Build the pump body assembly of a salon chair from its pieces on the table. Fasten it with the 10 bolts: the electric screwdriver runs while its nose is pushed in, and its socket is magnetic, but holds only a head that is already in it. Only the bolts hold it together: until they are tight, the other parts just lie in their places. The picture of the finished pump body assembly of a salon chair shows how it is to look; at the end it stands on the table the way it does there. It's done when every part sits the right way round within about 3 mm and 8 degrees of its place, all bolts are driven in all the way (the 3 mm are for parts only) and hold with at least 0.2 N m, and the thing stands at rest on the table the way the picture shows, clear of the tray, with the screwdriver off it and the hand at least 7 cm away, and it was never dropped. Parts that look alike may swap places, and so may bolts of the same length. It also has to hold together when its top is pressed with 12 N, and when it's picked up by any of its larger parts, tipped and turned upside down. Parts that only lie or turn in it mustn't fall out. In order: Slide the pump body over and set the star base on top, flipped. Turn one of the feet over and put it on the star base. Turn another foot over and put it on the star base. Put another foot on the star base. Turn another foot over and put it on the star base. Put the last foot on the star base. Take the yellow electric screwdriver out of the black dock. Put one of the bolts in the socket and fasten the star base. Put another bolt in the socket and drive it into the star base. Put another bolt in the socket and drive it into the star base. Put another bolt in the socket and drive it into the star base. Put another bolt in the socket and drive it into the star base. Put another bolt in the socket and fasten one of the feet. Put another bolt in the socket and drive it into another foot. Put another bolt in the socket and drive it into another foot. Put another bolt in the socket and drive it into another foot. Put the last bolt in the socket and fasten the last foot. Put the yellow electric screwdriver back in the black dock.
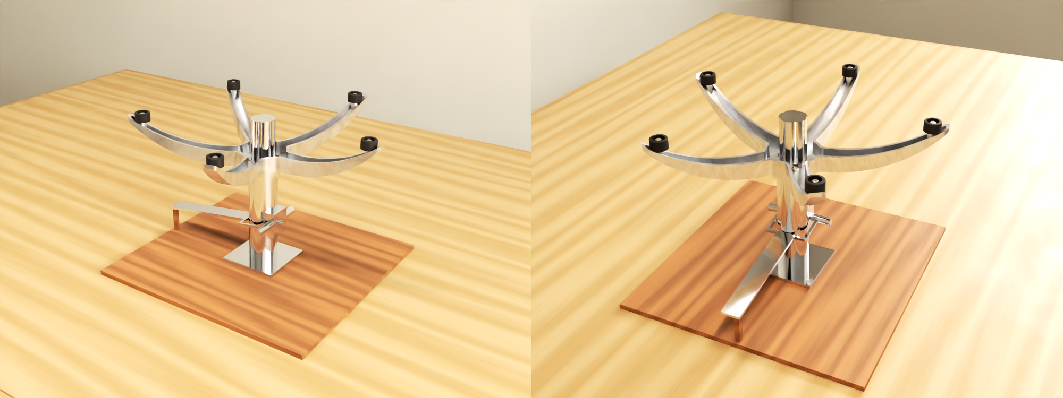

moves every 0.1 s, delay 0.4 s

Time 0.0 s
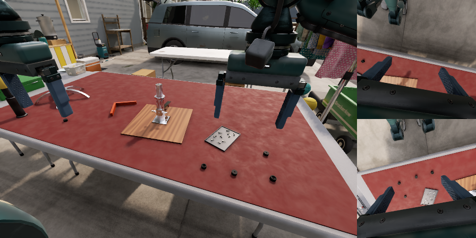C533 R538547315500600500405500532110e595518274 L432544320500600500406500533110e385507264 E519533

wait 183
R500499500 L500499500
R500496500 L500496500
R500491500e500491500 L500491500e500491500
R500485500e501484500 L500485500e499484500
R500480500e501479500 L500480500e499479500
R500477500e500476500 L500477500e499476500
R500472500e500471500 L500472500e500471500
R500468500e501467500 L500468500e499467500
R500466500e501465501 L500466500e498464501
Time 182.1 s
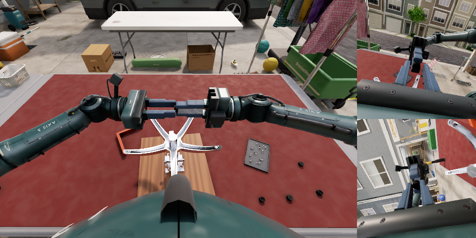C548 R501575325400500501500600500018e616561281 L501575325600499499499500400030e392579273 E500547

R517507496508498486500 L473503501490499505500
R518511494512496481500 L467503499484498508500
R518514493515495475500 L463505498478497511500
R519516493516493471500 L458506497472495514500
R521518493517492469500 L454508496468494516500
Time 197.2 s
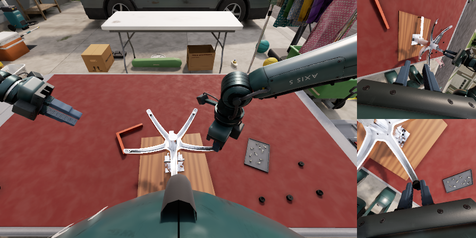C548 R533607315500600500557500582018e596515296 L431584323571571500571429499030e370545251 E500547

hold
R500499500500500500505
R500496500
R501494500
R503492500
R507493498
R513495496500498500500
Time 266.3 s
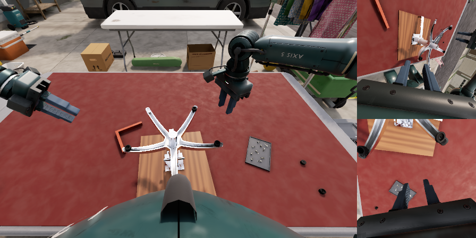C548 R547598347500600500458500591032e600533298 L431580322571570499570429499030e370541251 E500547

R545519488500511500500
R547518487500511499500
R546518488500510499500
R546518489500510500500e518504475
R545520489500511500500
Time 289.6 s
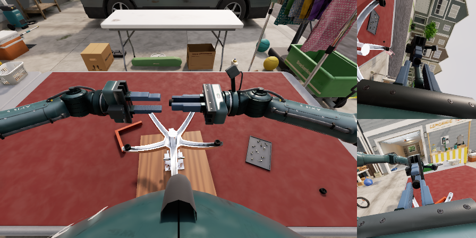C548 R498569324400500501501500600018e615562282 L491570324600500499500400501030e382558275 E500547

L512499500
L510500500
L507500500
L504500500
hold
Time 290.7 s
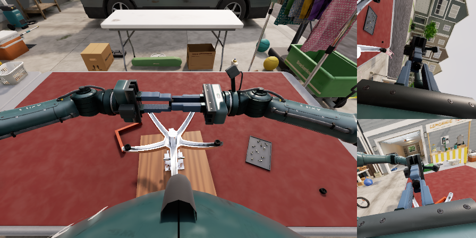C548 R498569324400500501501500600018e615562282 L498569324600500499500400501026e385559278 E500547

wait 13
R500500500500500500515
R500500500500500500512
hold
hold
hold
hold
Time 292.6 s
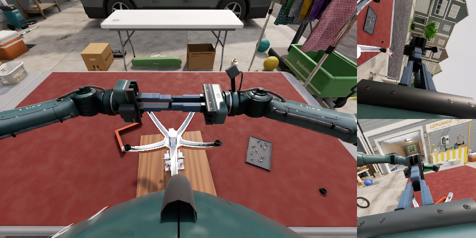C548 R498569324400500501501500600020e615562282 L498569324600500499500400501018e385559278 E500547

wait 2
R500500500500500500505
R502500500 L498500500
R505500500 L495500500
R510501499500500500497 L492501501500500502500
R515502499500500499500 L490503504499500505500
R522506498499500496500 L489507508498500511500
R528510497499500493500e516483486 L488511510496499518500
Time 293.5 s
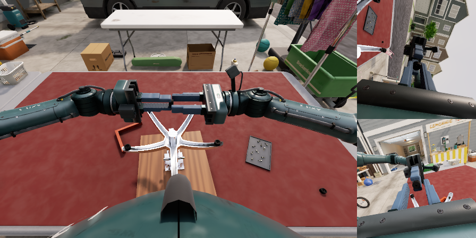C548 R499569324400500501501500600035e615562282 L498569324600500499500400501018e385559278 E500547

R535515494498500490500 L487515514495498525500
R541519492498500487500 L487518517494498531500
R546524490498501484500 L488520520493497535500
R548525489497501483500 L488521522493496538500e526443525
R549526489497501482500 L487521524494494539500
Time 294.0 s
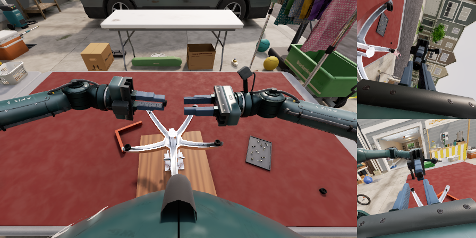C548 R508572323400505501501501600032e621558276 L493572327599515499515401503018e383552278 E500547

R549525490497500482500 L485520524495493539500
R551526489497500482500 L484519523495493538500
R554526489497501482500 L484518522496493538500
R553528489497502482500 L487517519498493534500
R551530489497502482500 L489516517499494529500e546493518
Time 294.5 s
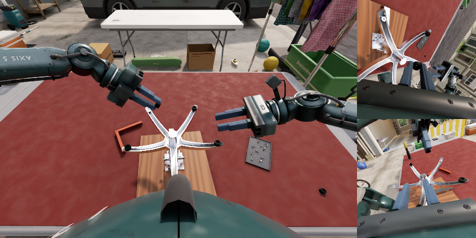C548 R532584318406533502504505600032e631548262 L486583338571570499569430516018e393526289 E500547

R550529488497501482500 L491514513499496522500e531508515
R551527487498501481500 L493513509499497516500
R551524486498502481500 L497509505499498509500
R550522486498502482500 L500507501
R550522488498502482500 L500505500500500501500
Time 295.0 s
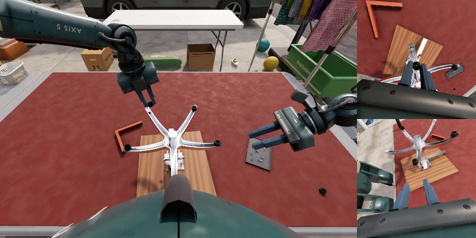C548 R559598312421561502509509599032e635544247 L478592349516599501594485529018e419511300 E500547

R551524489498503482500
R553525489498503482500
R554525488498502482500
R553524488499502482500
R552523489499503482500
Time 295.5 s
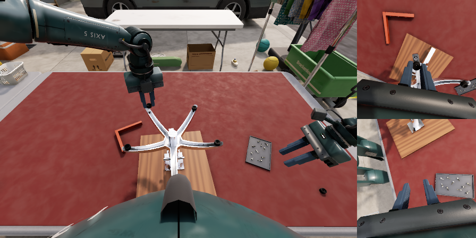C548 R586611305445583501515509599032e637542236 L476596351500600500595500532018e426513303 E500547

R551523490499503482500
R549524490499503483500
R541523492500502485500
R532521494500502488500
R521519496500501492500
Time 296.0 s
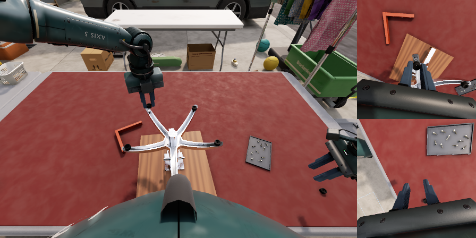C548 R613624299474597500522505597032e637540230 L476597351500600500595500532018e426513303 E500547

R513516497500501495500
R507512499
R502508501500500499500
R500505501
hold
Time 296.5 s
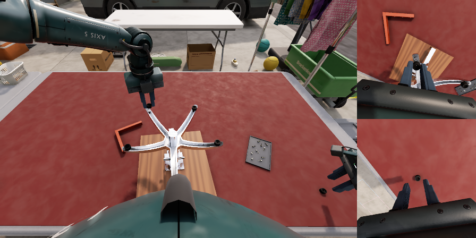C548 R633635295498600500527501596032e637541231 L476597351500600500595500532018e426513303 E500547

hold
hold
hold
hold
hold
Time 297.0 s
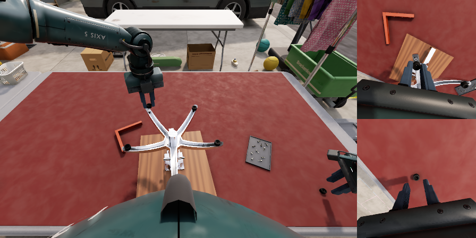C548 R635639295500600500527500596032e637542233 L476597351500600500595500532018e426513303 E500547

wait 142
R500500500500500500496
R500502500 L500501500
R500505501 L499503501e498505501
R500510501 L498506502
R499513501 L498509502501500501500e497510503
R499515500 L499510502
R500515499 L500510500
R500514500 L500507500
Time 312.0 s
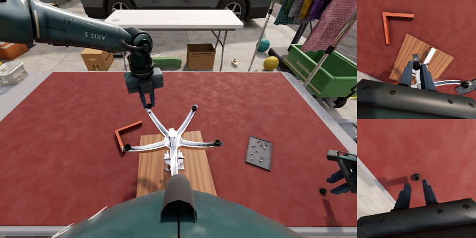C548 R635640295500600500527500596028e637542234 L476597352500600500595500532018e426514303 E500547

R500511501 L500504499
R500508500 L500502500
R500505500 L500501500500500500515
L500500500500500500509
hold
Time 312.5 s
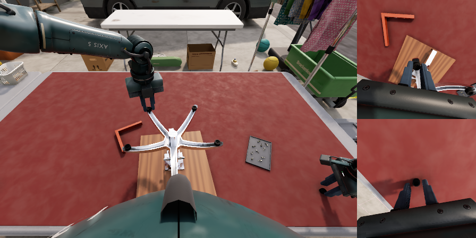C548 R635648295500600500527500596028e637544238 L475602352499600501595501532018e425518304 E500547

hold
R500500500500500500486
hold
hold
hold
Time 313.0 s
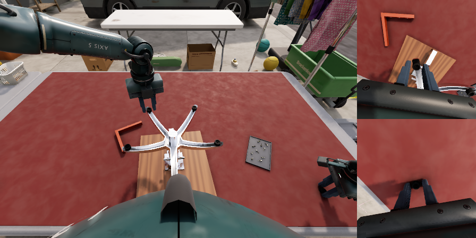C548 R635650295500600500527500596028e637545239 L476602352499600501595501532027e425518305 E500547

L500500500500500500533
L500498500
L499496500
L498492500
L497489500
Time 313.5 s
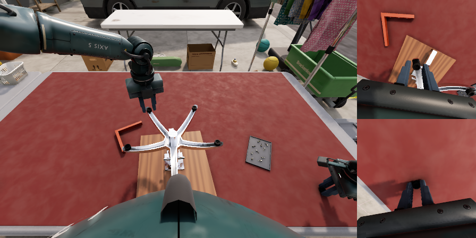C548 R635650295500600500527500596018e637545239 L476602352499600501595501532027e425518305 E500547

R501499500 L492487498
R501496501 L485485495
R497492500 L476486491500501500500
R492489499500501500500 L467489487500503500500
R485486497500503500500 L459493483499503500500
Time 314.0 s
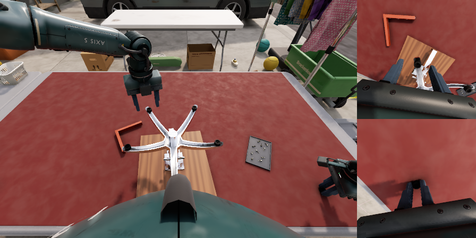C548 R635650295500600500527500596018e637545239 L474598352499600501595501532060e424516304 E500547

R476483496500505500500 L453495481499503500500e455504476
R467481497500506500500 L450495481500503500500
R458481498500508500500 L450495483500503500500
R454481497499509500500 L451496484499503500500e460514470
R453480495500509500500 L450498483499504500500
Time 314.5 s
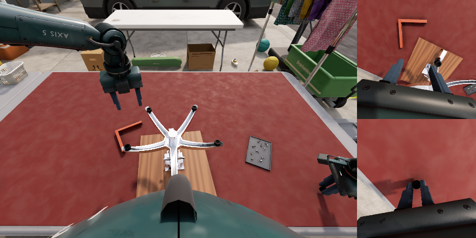C548 R630645294500600500530500595018e637544236 L458593346499600500596501529060e411512297 E500547

R452480495500509501500 L450498482500504500500
R451482495500510501500 L451498482500503501500e470515465
R451483496499510500500 L452498482499503501500
R450483495500510500500 L450498482499503500500
R450481494500510500500 L449496482500503500500
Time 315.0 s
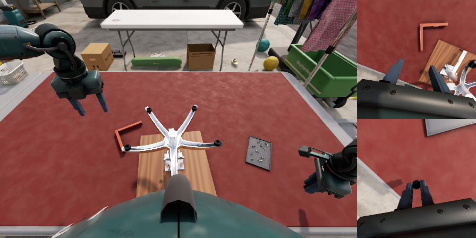C548 R608634292501600500543500590018e637542234 L432591337500600501597500522060e388518281 E500547

R450480494500510500500 L451496481500503500500
R450480495499509501500e492509537 L451496481499503501500
R450480495499509501500 L449496482499504501500
R451480495500510500500 L449497482500504500500
R451481495500510500500 L448498482500503500500
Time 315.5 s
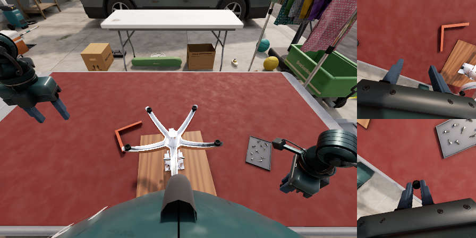C548 R582624290501600500559499581018e637545242 L406589327500600501599500517060e374526262 E500547

R452482495500510500500 L448499482500503500500
R452482495500510500500 L449497482500503500500
R451480494500510500500 L450497481499503501500
R449479494500510501500 L450497481499503501500
R449481495499510501500 L450497481500503500500
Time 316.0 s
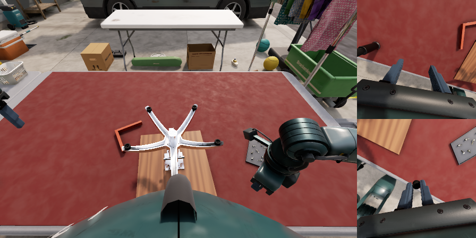C548 R556613288501600500572499570018e629550265 L379587318500600501599500511060e369535244 E500547

R450482495499509500500e444497542 L449497480500503500500
R449482495500509500500 L450496481500503501500
R449482496500509500500 L452496483500503501500
R453485497500509501500 L458497485500503501500
R459489498500508501500 L465497487499503501500
